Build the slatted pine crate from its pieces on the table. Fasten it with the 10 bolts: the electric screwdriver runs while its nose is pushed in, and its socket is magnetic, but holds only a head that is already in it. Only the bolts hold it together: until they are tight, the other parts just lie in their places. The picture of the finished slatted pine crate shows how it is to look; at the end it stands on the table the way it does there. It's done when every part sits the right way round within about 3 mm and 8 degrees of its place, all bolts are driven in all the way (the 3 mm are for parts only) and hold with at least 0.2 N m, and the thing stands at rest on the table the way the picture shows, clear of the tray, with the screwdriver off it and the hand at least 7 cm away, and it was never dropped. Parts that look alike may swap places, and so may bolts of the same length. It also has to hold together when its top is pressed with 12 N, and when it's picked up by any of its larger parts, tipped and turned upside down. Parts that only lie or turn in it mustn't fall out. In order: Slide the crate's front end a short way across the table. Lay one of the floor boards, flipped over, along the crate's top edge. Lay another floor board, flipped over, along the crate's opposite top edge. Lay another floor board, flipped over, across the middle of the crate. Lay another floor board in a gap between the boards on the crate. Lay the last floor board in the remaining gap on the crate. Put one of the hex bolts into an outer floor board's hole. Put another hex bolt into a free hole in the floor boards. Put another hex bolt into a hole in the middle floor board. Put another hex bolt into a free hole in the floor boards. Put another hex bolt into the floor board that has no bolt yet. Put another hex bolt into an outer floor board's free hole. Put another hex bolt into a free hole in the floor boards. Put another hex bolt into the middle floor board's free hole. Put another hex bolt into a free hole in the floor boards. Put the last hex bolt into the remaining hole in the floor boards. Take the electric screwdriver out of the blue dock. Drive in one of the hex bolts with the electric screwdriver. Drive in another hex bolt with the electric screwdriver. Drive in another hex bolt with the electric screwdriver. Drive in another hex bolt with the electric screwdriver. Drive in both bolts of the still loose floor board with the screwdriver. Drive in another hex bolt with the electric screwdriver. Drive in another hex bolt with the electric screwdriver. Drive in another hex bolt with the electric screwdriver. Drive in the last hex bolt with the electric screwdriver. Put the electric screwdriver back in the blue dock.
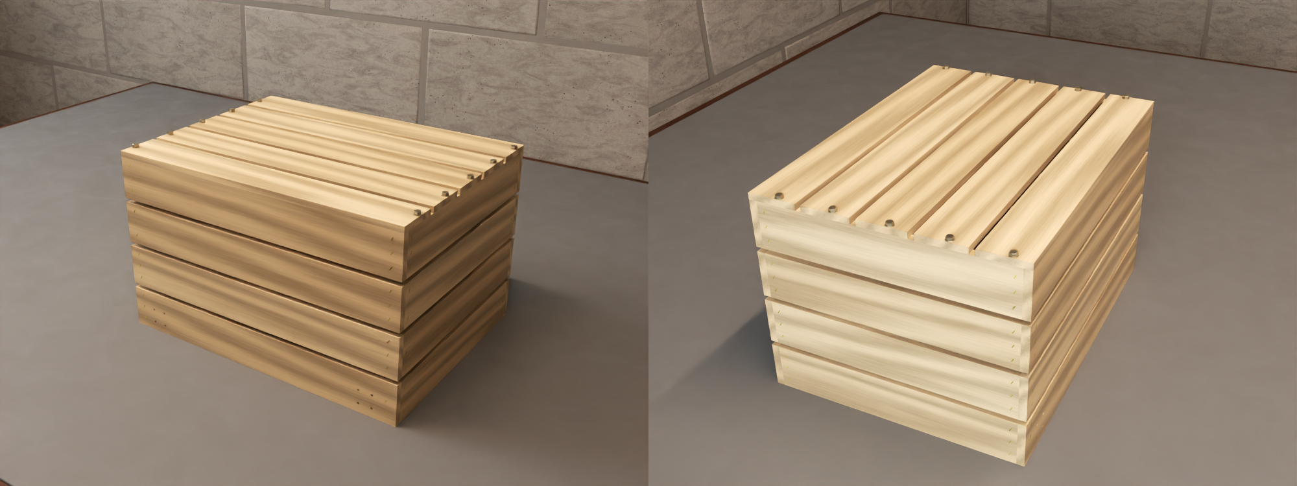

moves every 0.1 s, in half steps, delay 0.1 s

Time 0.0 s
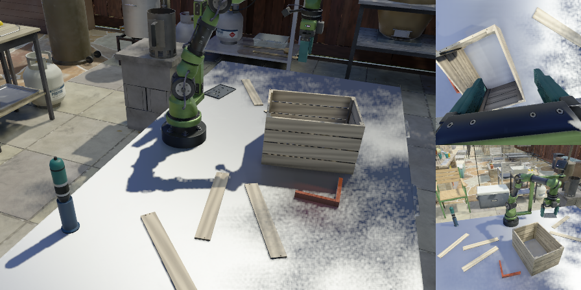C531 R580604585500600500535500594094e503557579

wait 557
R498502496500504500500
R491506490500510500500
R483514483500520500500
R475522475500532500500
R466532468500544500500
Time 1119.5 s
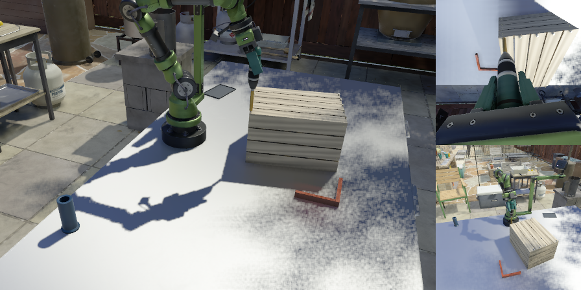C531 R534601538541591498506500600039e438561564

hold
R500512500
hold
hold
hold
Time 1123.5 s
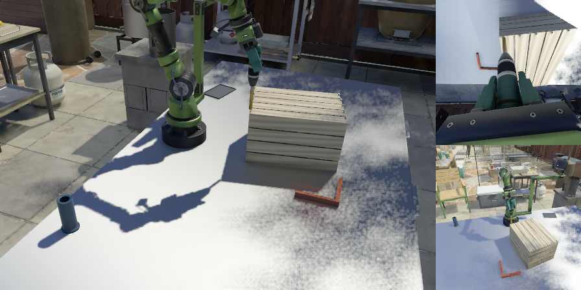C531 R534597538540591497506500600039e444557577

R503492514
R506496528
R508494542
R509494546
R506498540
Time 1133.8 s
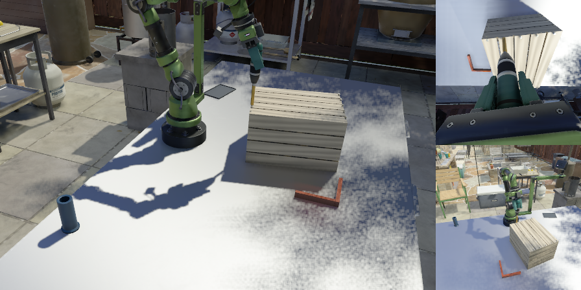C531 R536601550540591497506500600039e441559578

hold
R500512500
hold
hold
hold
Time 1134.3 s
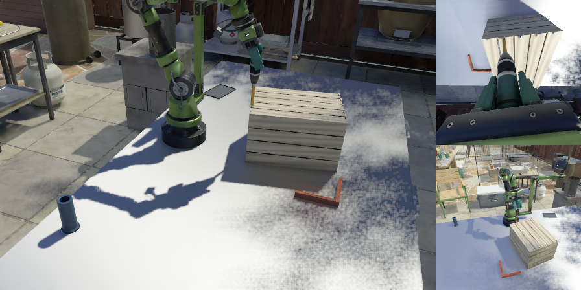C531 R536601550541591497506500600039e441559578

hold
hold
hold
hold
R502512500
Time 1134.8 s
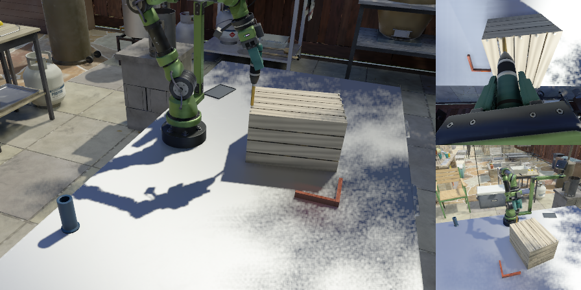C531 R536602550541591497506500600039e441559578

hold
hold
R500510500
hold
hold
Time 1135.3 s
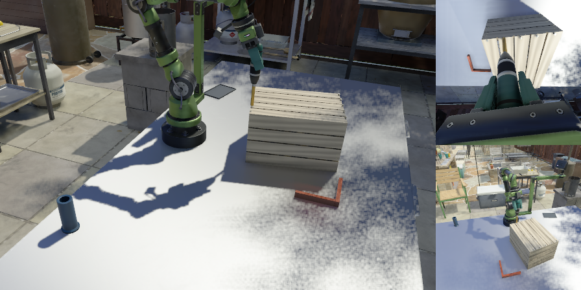C531 R536602550541591497506500600039e441559578

hold
R502510500
hold
hold
hold
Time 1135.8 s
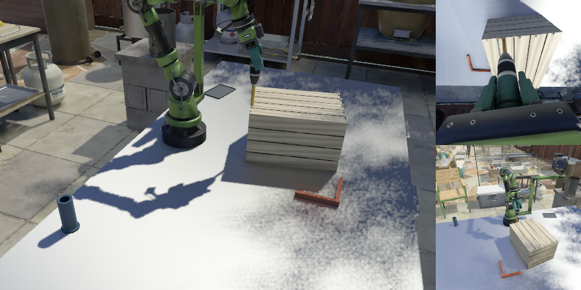C531 R536602550540591498506500600039e441559578

hold
hold
Re509498526
hold
hold
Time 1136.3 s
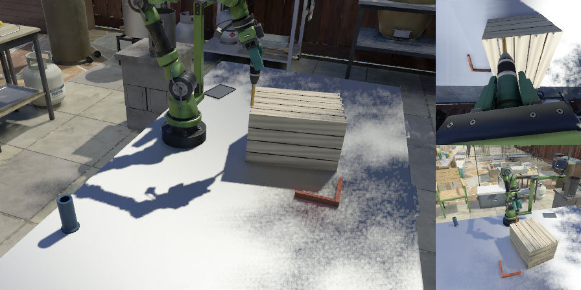C531 R536602550540591498506500600039e442558581

hold
hold
R500506500
R500496498
R500486498
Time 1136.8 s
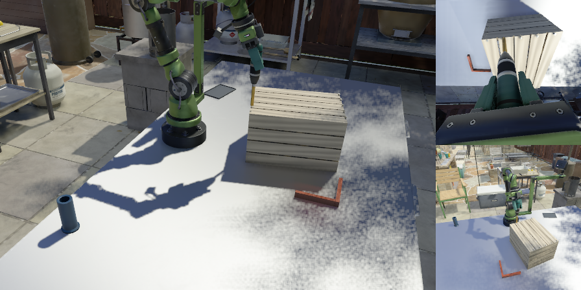C531 R536601550541591498506500600039e442558581

R500480498
R502472500
R502474500
R502482504
R503490512
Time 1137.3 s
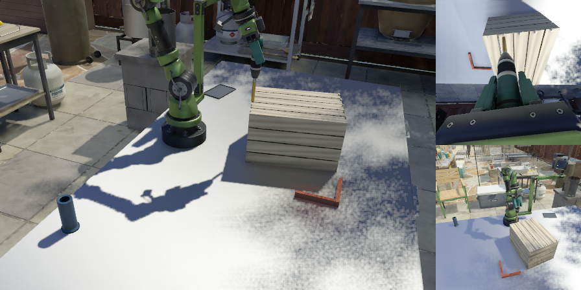C531 R537596550541591497506500600039e443558581

R503496524
R504496538
R504496544
R504500542
R504504532
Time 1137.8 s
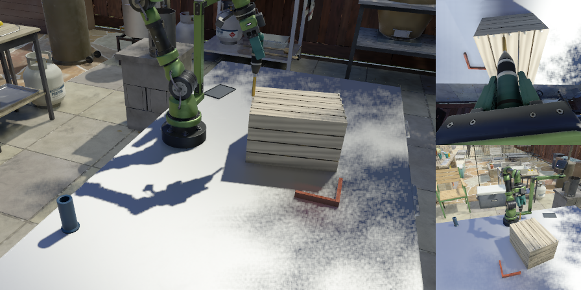C531 R538596560541591497506500600039e441559582

R503504520
hold
hold
R500498500
hold
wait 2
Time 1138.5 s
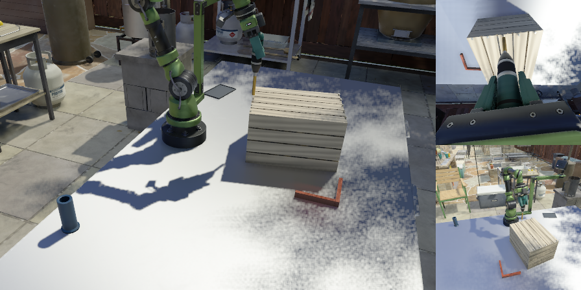C531 R538596562541591497506500600039e441559582

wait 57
R500500500
R502506500
R502508500
R500506500
R500506500
R500506500
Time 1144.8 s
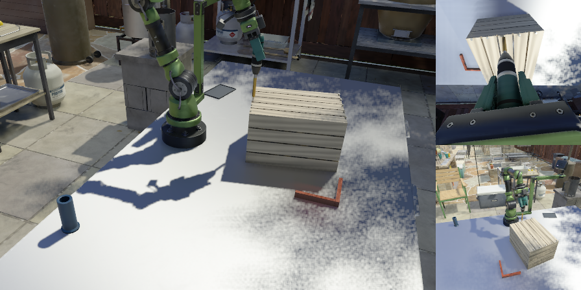C531 R539599562541591497506500600039e441559582

R498508500
R498508500
R500510500
R500510500
hold
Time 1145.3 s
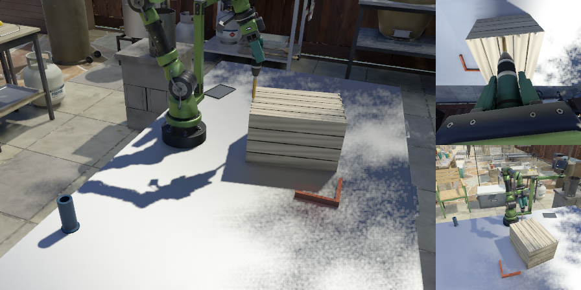C531 R538600562541591497506500600038e441559583

R500510500
hold
R500510500
R500510500
R500510500
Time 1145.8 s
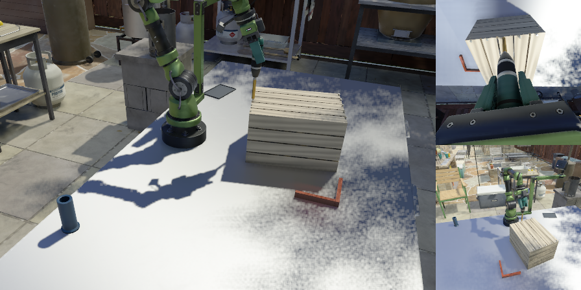C531 R538601562540591497506500600038e441559583

R500510500
R500510500
R500510500
R500512500
hold
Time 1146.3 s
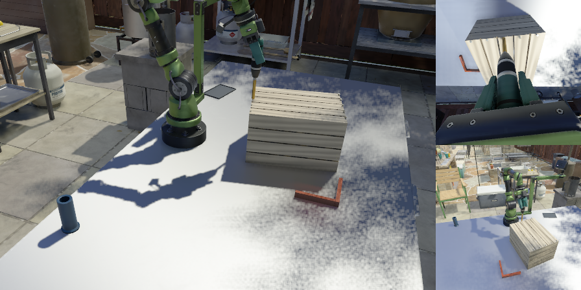C531 R538601562541591497506500600038e440559583

hold
hold
R502512500
hold
R500512500
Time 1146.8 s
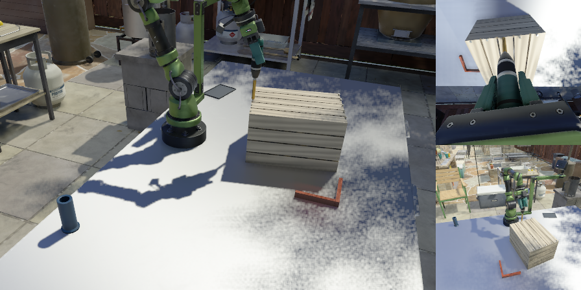C531 R538601562540591497506500600038e441559583

R500512500
hold
hold
hold
R500514500
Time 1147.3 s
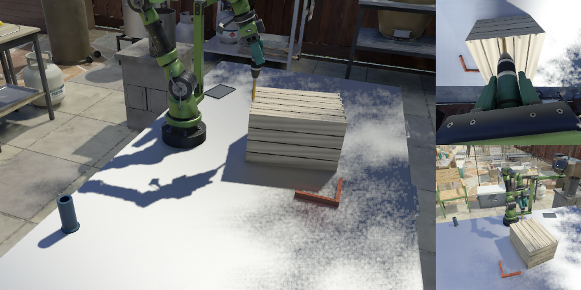C531 R538601562541591497506500600038e440559583

hold
R500512500
hold
hold
hold
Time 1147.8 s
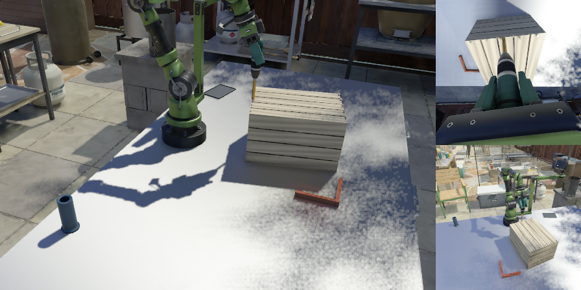C531 R538601562541591497506500600038e440559583

R502512500
hold
hold
R500512500
hold
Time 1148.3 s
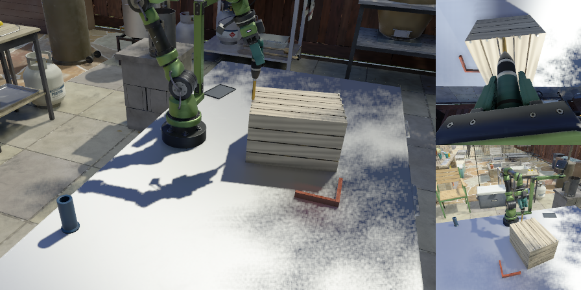C531 R538602562541591497506500600038e440559583

hold
hold
hold
R500512500
hold
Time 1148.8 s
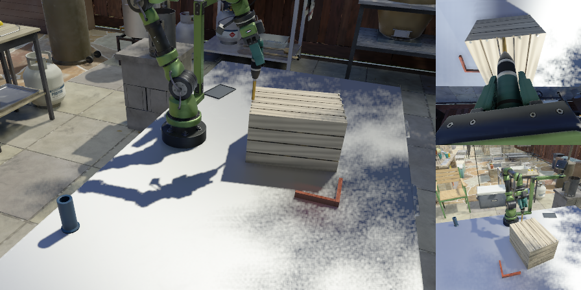C531 R538602562541591497506500600038e440559583

hold
R502512500
hold
hold
hold
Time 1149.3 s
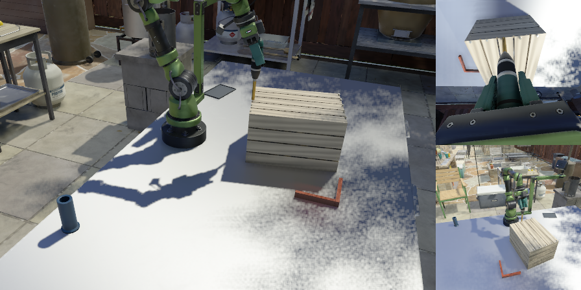C531 R538602562541591497506500600038e440559583

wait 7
R500508500
R500498500
R500486500
R502480500
R500474500
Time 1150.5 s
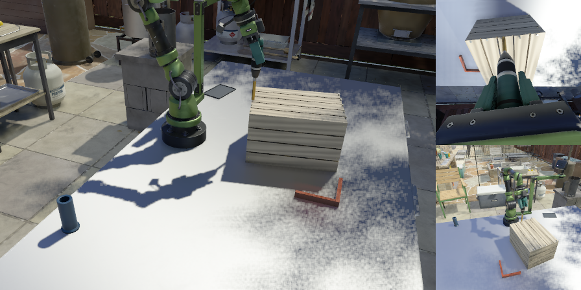C531 R539600562540591497506500600038e441559582

R500476500
R500482504
R503490512
R503494522
R504494534
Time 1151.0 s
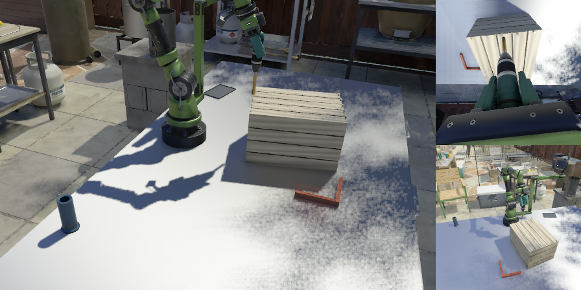C531 R539596564541591497506500600038e441559583

R506496542
R506500540
R506504530
R503504518
R500502508
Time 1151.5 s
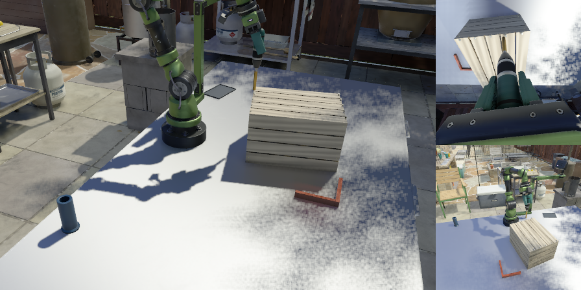C531 R540596573541591497506500600038e441559583

hold
hold
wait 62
R500500502
R500506502
R500512502
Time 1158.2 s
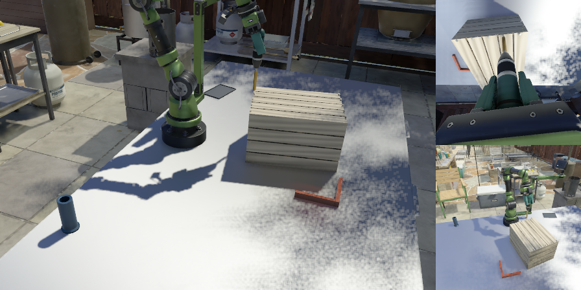C531 R540597574540591497506500600038e441559583

R500512500
R500512500
R500512500
R500514500
R500512500
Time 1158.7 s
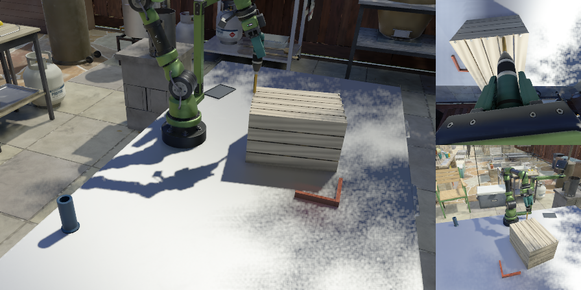C531 R540600574541591497506500600038e440559583

R500510500
R500510500
R500512500
hold
R500510500
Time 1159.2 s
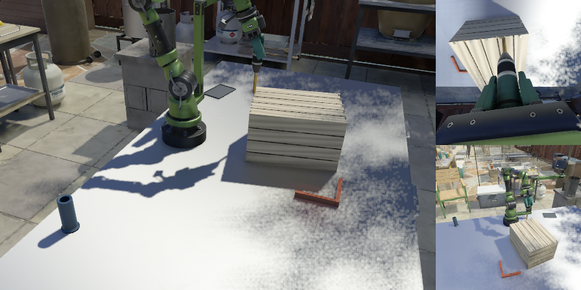C531 R540601574541591498506500600038e440559583

R500512500
hold
hold
R500512500
R500514500
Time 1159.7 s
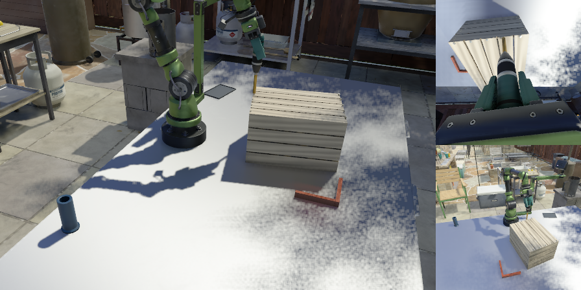C531 R540601574541591497506500600038e440559583

hold
hold
R500512500
hold
hold
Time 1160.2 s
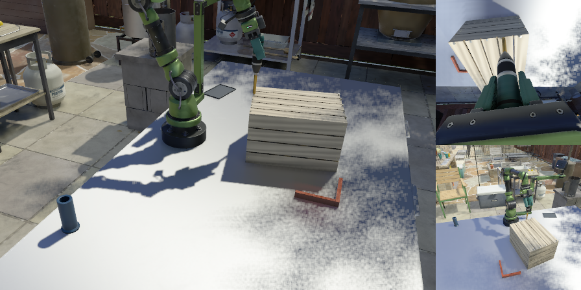C531 R540601574541591497506500600038e440559583

hold
hold
R500512498
hold
R500512500
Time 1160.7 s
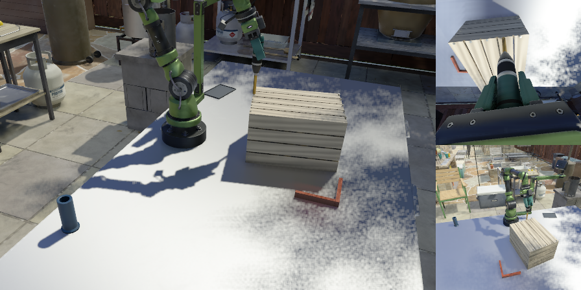C531 R540601574541591498506500600038e440559583

hold
R502512500
hold
R500512500
hold
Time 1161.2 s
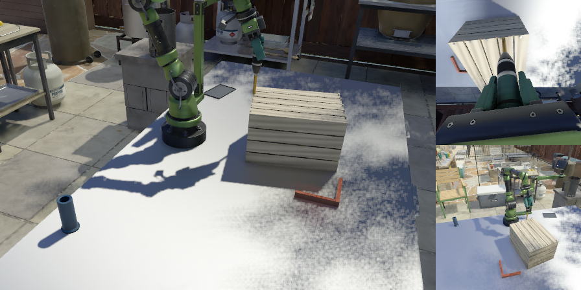C531 R540602574541591497506500600038e440559583

R500512500
hold
R500514500
hold
hold
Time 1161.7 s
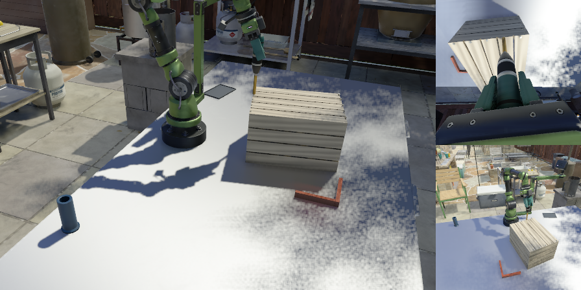C531 R540602574541591497506500600038e440559583

hold
hold
hold
hold
hold
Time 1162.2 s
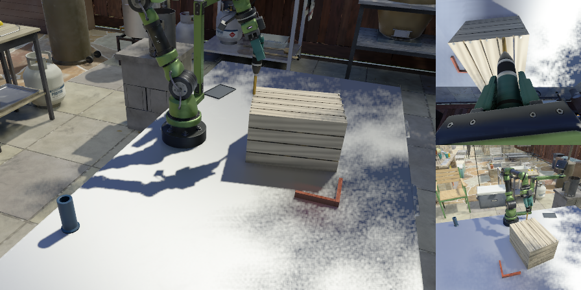C531 R540602574541591497506500600038e440559583

R500514498
hold
hold
R500512500
hold
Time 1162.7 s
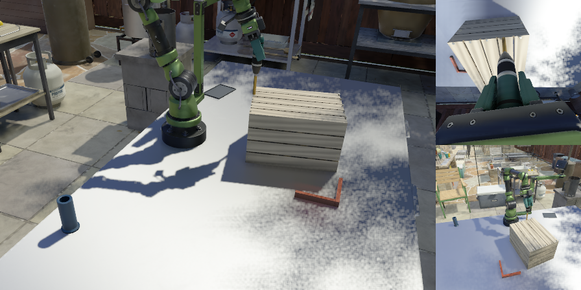C531 R540602574541591498506500600038e440559583

hold
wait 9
R500506500
R500496502
R500486502
R500482500
